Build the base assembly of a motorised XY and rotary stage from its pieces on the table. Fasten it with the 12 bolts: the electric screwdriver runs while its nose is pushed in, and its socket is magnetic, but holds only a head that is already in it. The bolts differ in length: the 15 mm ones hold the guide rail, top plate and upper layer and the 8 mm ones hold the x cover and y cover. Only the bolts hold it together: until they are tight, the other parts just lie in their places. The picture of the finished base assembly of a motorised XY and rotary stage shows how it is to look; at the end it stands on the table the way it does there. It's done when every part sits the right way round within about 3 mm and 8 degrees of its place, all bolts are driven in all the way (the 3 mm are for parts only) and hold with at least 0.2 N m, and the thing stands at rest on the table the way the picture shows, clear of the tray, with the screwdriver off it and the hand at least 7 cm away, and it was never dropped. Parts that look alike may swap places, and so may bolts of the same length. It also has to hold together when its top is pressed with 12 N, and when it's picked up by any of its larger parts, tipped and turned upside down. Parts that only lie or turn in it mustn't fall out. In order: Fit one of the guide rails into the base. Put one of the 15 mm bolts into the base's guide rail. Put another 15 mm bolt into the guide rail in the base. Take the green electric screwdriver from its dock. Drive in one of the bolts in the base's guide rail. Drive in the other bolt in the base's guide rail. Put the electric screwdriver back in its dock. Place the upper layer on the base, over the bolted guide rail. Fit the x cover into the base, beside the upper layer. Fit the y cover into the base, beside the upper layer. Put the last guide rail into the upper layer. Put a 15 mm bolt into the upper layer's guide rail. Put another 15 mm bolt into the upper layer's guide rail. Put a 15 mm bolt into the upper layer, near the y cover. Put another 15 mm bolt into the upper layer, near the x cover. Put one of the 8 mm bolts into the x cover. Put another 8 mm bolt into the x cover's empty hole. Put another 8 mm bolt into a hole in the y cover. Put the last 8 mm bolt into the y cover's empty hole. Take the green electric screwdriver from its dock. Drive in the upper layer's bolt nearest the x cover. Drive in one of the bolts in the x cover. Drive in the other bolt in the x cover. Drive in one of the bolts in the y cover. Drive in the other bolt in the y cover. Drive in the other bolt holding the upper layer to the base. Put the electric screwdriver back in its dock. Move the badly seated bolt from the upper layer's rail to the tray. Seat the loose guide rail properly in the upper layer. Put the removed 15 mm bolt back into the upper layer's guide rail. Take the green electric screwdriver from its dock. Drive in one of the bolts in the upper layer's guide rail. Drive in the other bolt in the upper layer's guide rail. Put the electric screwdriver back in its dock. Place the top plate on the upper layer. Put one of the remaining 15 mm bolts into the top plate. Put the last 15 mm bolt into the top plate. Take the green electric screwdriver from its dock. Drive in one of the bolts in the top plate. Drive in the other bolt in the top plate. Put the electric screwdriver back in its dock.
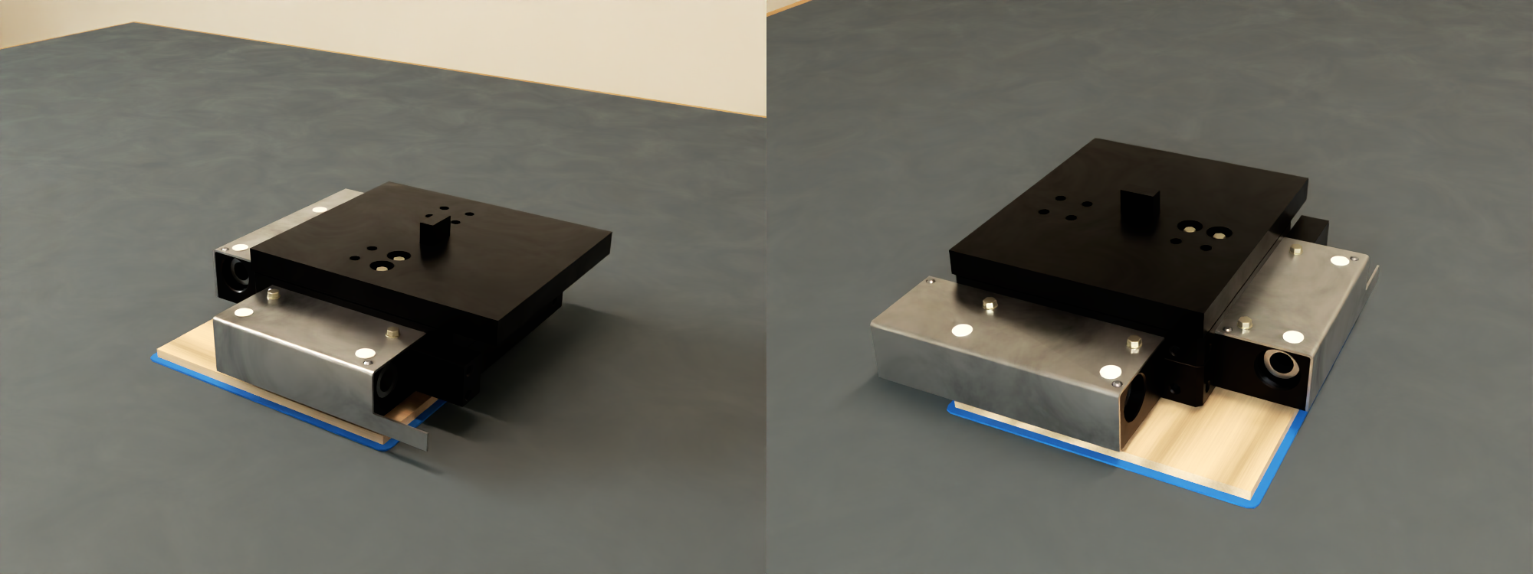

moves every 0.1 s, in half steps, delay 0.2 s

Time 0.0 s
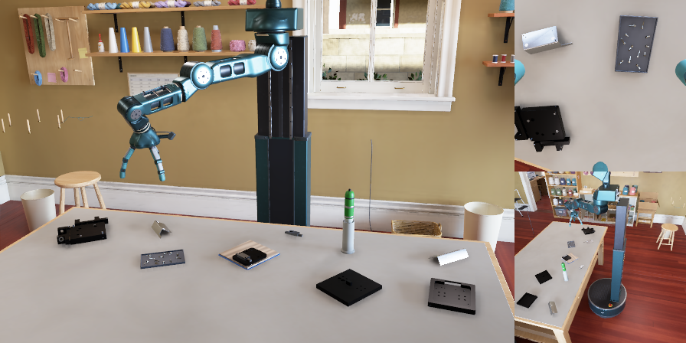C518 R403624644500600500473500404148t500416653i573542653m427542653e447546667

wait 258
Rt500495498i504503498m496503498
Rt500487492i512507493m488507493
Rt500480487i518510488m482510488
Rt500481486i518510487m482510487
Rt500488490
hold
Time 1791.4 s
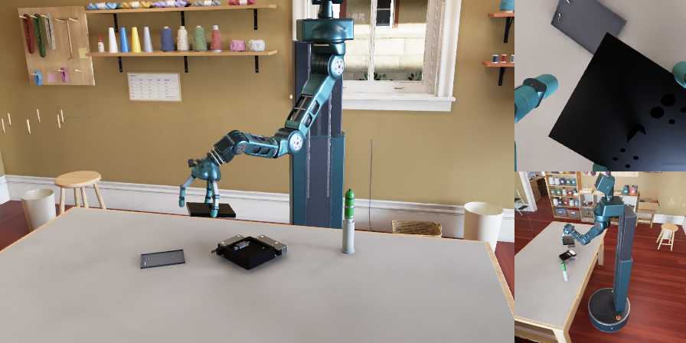C518 R448647622472595484593531521126t500446656i570540652m431540652e527609682

R555524480507476493500
R568530473509470493500
R577536468511464491500
R581540467513462492500
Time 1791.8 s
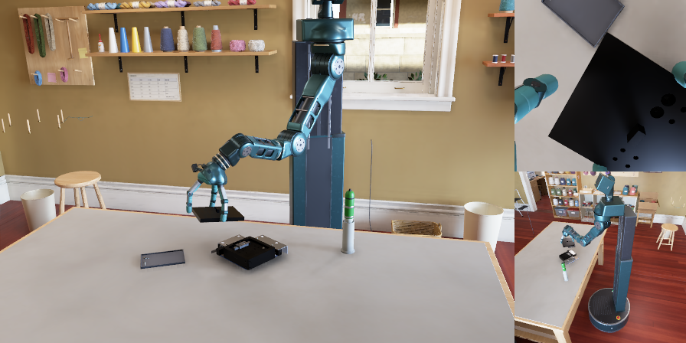C518 R456651619476596484590528533126t500446656i570540652m431540652e529611682

R577538468511464491500
R573534470511468491500
R556526476507474493500
R539516483505482495500
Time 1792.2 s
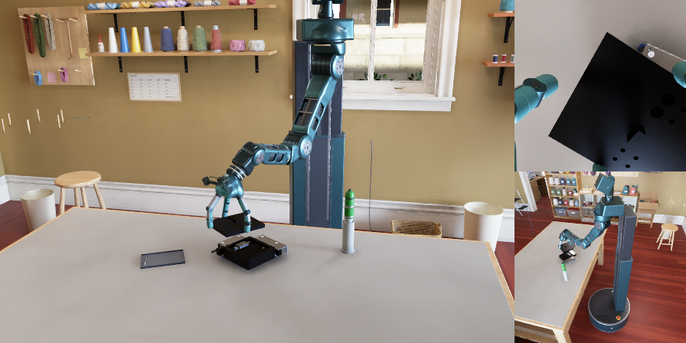C518 R472660612484598487579520557126t500446656i570540652m431540652e535614682

R519506493
R508498499502498498500
R502494502
hold
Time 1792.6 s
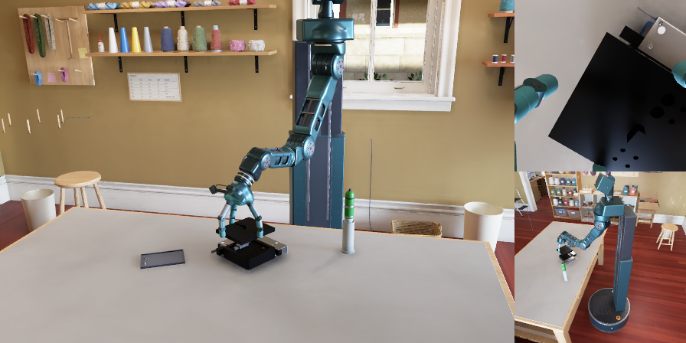C518 R479664609488599489573517566126t500446656i570540652m431540652e537615681

hold
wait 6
R500506502
R500524502500498498500
R500538502
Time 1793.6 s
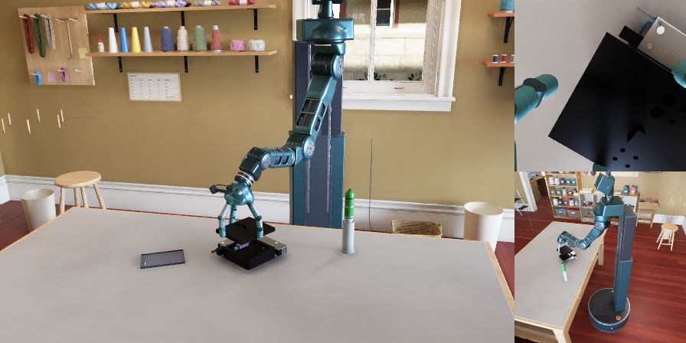C518 R479664609488599489573517566126t500446656i570540652m431540652e538615681

R500542502
R500538502
R500534502
R502522502
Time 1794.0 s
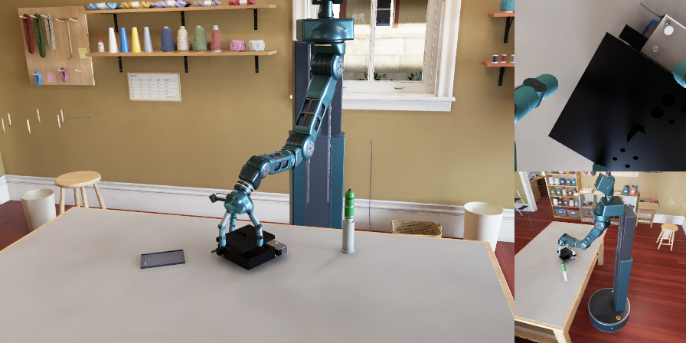C518 R479673609489599489573516567126t500446656i570540652m431540652e537615682

R502508502
hold
hold
hold
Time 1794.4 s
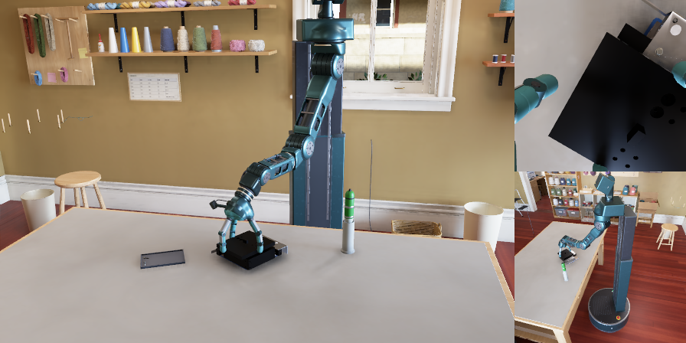C518 R479677610489599488573516567126t500446656i570540652m431540652e537615681

hold
hold
hold
hold
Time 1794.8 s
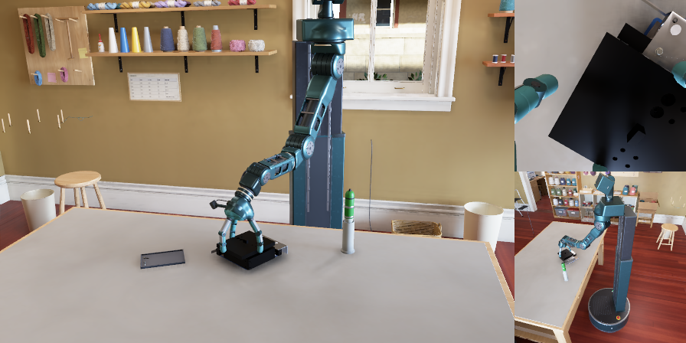C518 R479677610489599488573516567126t500446656i570540652m431540652e537615681

hold
hold
R500498500502502498500
R500502500502504498500
hold
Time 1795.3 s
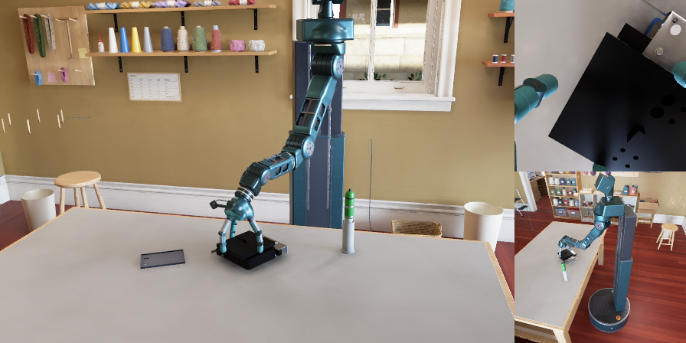C518 R479677610489599488573516567126t500446656i570540652m431540652e537615681

hold
R502494502500500500500
hold
hold
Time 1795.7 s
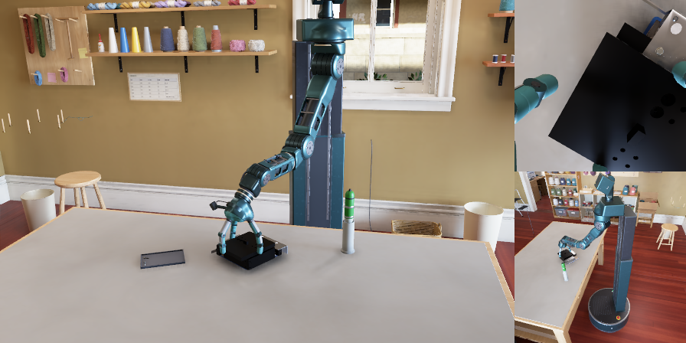C518 R479678609489599489574516565126t500446656i570540652m431540652e537614681

hold
hold
R500496500
R500494498
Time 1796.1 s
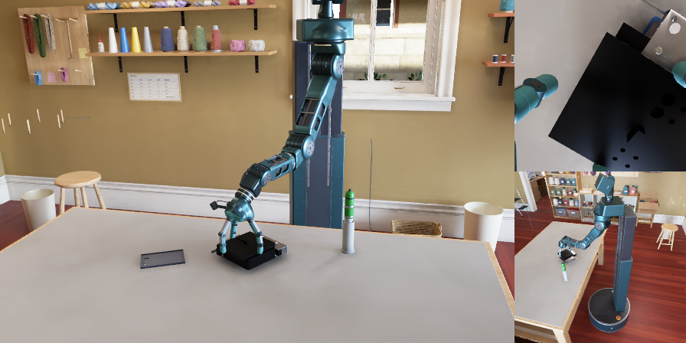C518 R479678610488599489574516565126t500446656i570540652m431540652e537614681

hold
hold
R502496502502498498500
hold
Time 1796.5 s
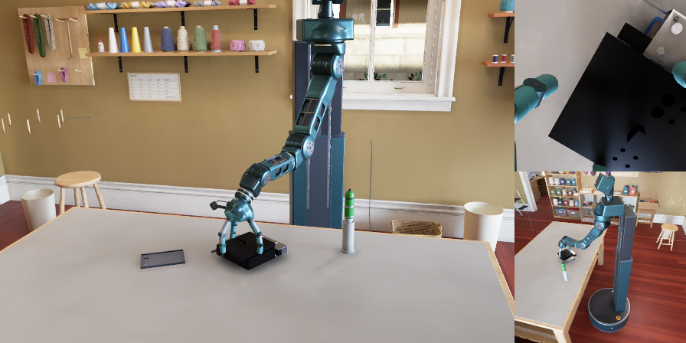C518 R479678609488599489574516565126t500446656i570540652m431540652e537614681

hold
R500494500500500500500
hold
hold
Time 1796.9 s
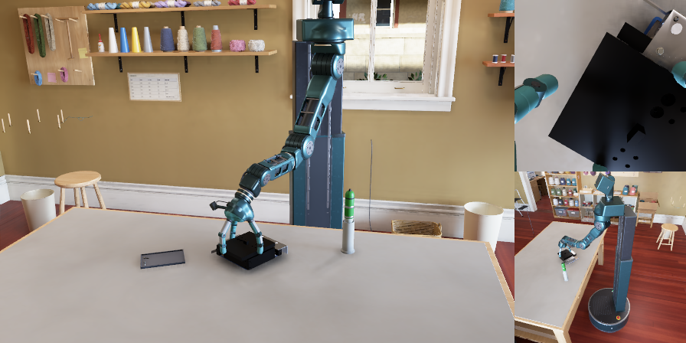C518 R479678609489599489573516566126t500446656i570540652m431540652e537614681

hold
R502496502
hold
R503494505
hold
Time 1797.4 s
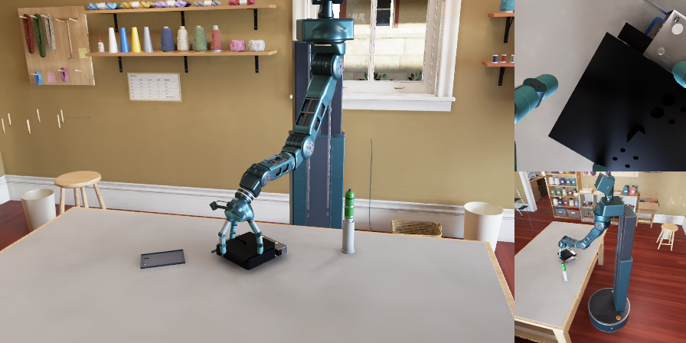C518 R479678609488599489573516566126t500446656i570540652m431540652e537614681

R502494502
hold
hold
hold
hold
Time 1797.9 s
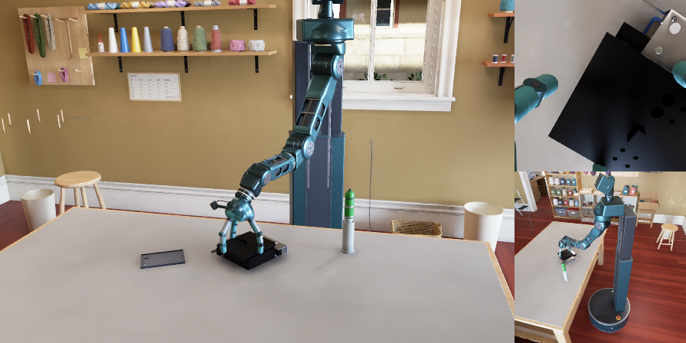C518 R479678610488599489573516566126t500446656i570540652m431540652e537615681

hold
R502494498
R502494498500498498500
hold
R500496502
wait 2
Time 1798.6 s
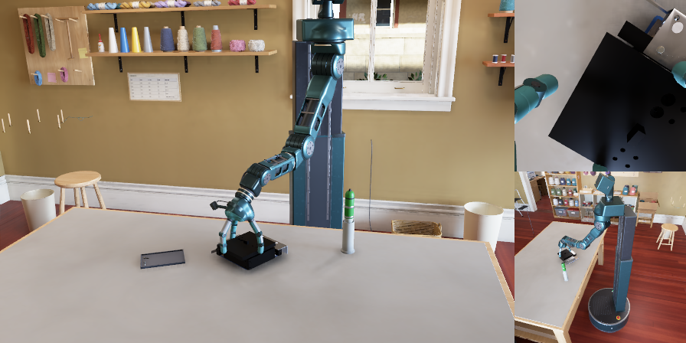C518 R479678609489599488573516567126t500446656i570540652m431540652e537614681

hold
R500494502502502500500
R498494502502504500500
hold
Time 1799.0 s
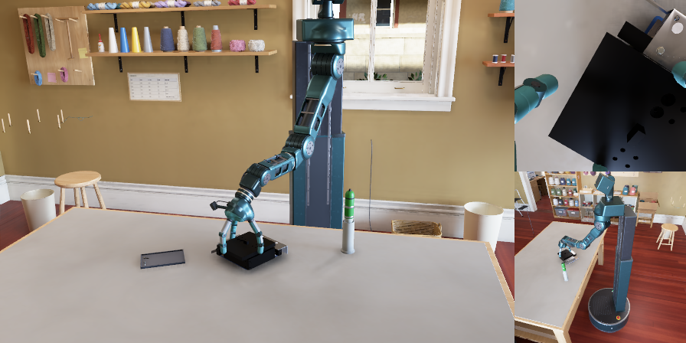C518 R479678610489599488573516567126t500446656i570540652m431540652e537614681

hold
hold
hold
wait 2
R502500500
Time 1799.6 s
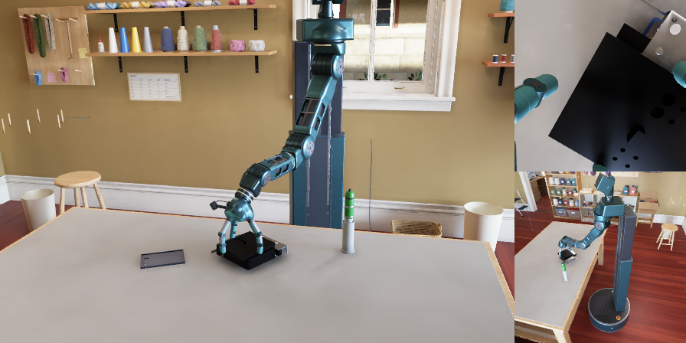C518 R479678610488599489574516566126t500446656i570540652m431540652e537614681

R502504500
R502506502
R500504502
R500504502
R500506502
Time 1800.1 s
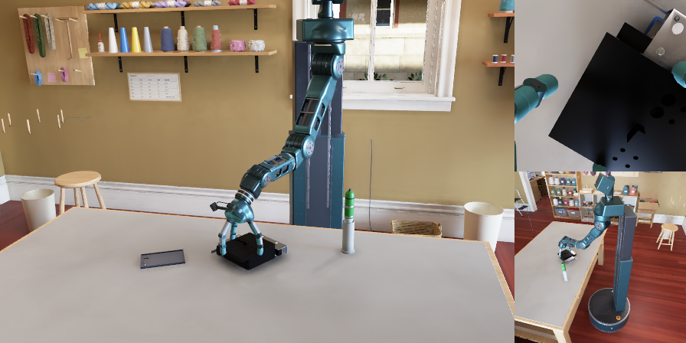C518 R479680610488599489574516566126t500446656i570540652m431540652e537614681

R500506500
hold
R500504500
hold
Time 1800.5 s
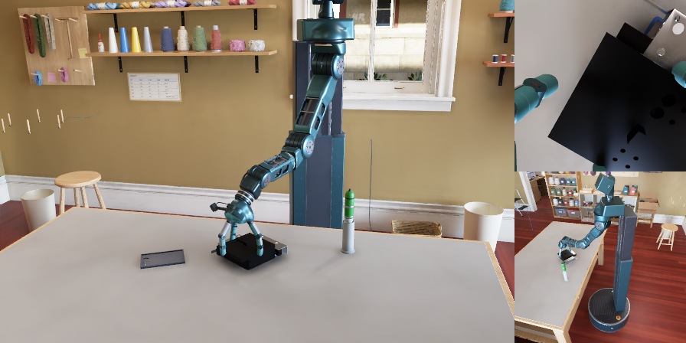C518 R479680609488599489574516565126t500446656i570540652m430540652e536613680

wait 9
R500498500
R500494500
R500494500
hold
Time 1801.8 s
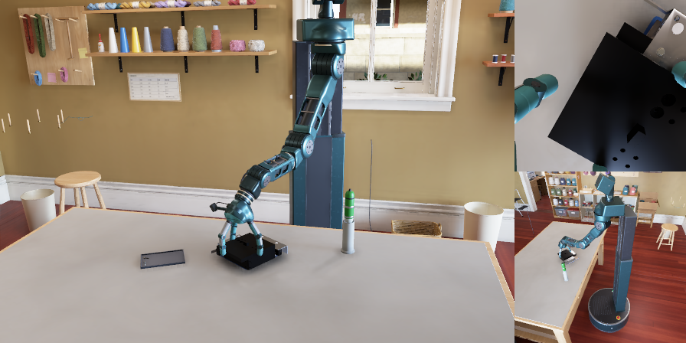C518 R479680609489599490574515566126t500446656i570540652m430540652e536613680

R500494500
hold
hold
hold
hold
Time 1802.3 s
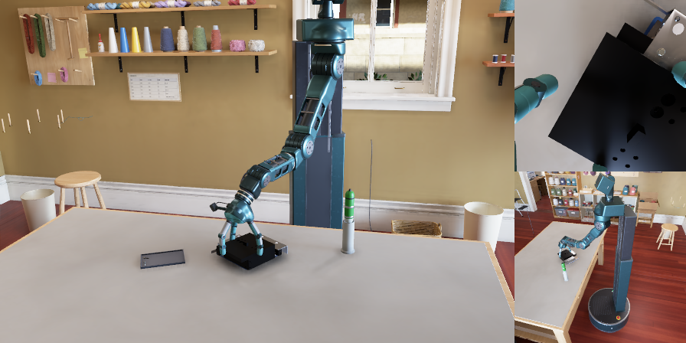C518 R478680609488599489574516566126t500446656i570540652m430540652e537614680

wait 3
R502494502
R502492502
R502492502500498498500
hold
hold
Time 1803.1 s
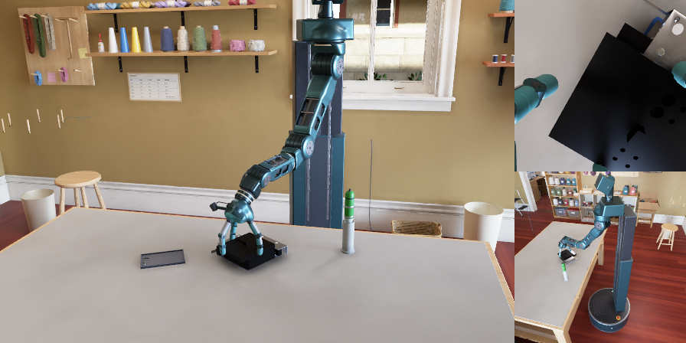C518 R478679609488599489574516566126t500446656i570540652m430540652e537614681

hold
hold
hold
R502494502
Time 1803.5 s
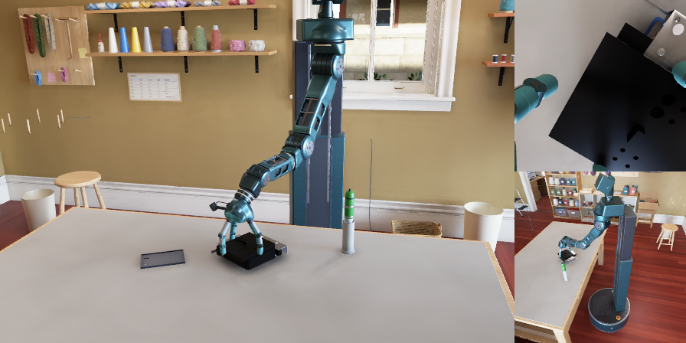C518 R479679610489599489573516566126t500446656i570540652m430540652e537614681

R502492502502502500500
R501490504
hold
R500494500500500498500
R500496500
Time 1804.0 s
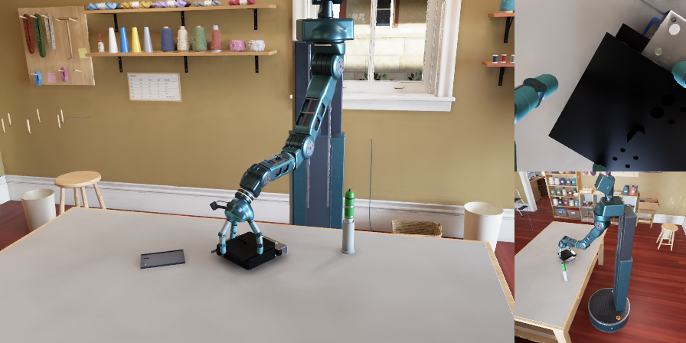C518 R479678610488599489574516566126t500446656i570540652m430540652e537614681

hold
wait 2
R502498502
R502502500
R502504500
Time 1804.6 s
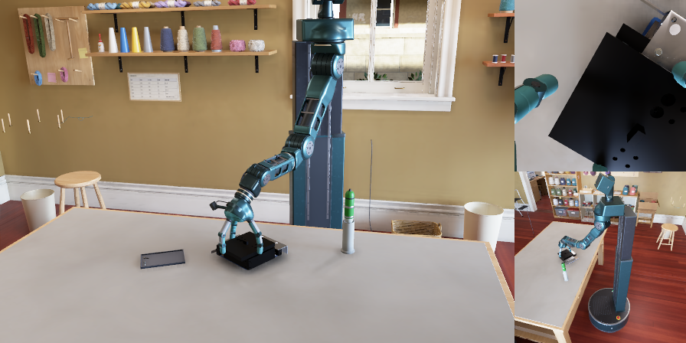C518 R478679610489599489574516566126t500446656i570540652m430540652e537614681

R500502500
R502504502t500502499i465480501m535480501
R502506502t500505498i465480501
hold
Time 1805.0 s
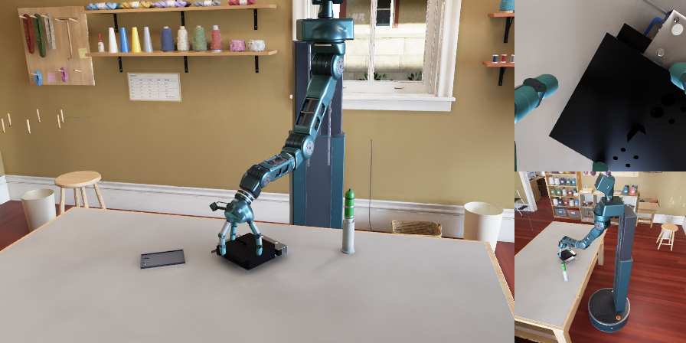C518 R478679610488599489574516566122t500446656i567539653m433539653e537614681

R500506500t500502499
Rt500499500i467481502m533481502
Rt500496500i470483502m530482502
Rt500494500i473484502m527484502
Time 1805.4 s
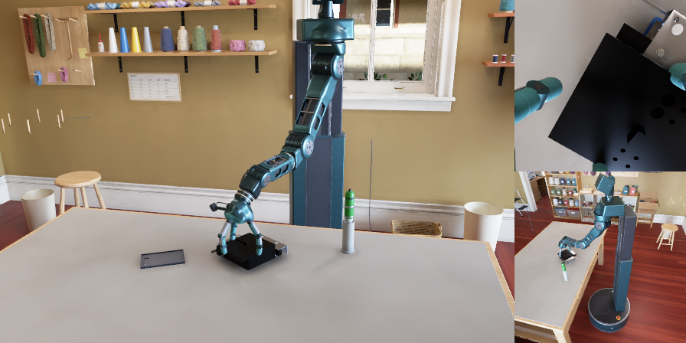C518 R478680610489599489574515566119t500451654i567539653m433539652e536613680

Rt500493500i475486503m524486503
Rt500492500i479488503m521488503
Rt500484498i493496500m507496500
Rt500487498i492495500m508495500
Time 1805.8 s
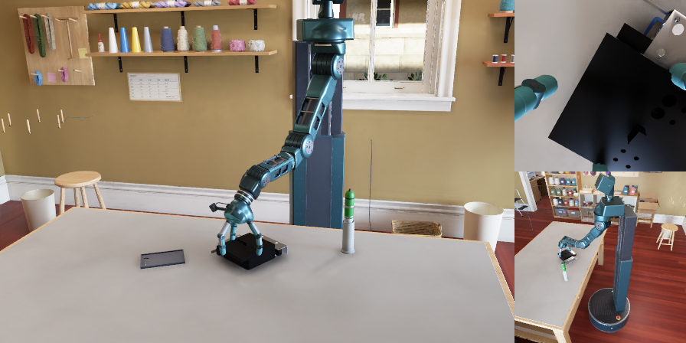C518 R478680610489599490574515566123t500445655i567539652m433539652e536613680

Ri491495500m509495500
Ri489494502m511494502
Ri488493503m512493503
Rt500498500
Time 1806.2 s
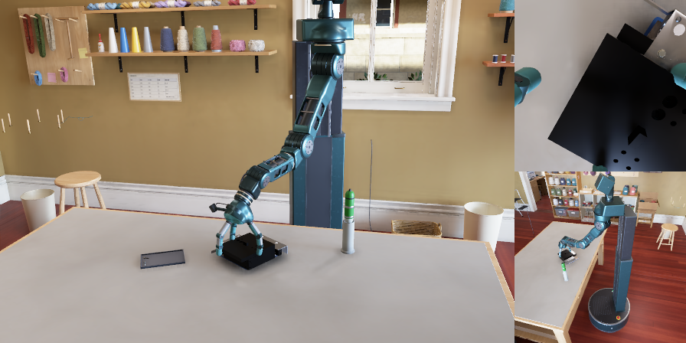C518 R478680610489599490574515566134t500430653i568539650m432539650e536613680

Rt500492500i493496504m508496504
R502498500t500490500i498499505m502499505
Rt500487498i504502503m497502503
Rt500490498i505503501m495503501
Rt500493498i505503499m495503499
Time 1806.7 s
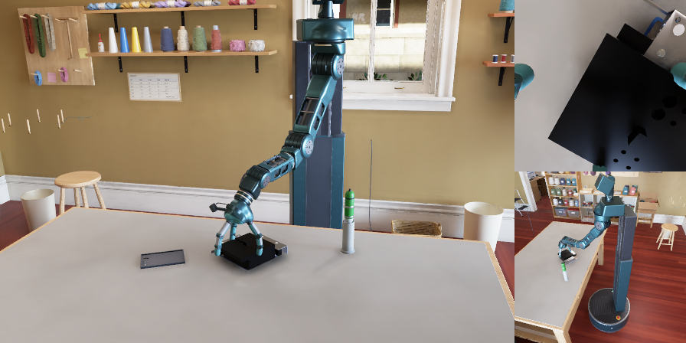C518 R478680610489599489574515566141t500422653i568540652m431540652e536613680

Ri504503498m495503498
Ri503502497m497502497
hold
Ri502501498
